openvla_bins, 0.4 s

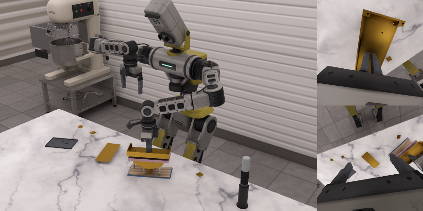R -132 -84 1927, 2 91 41, 72 27 -64, 110. L -43 205 1765, 1 91 41, 15 -40 90, 7. Base. Camera 1031, -2 -91 -41

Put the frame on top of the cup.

128 128 128 128 128 128 255 128 134 135 128 128 128 0 128 128 128
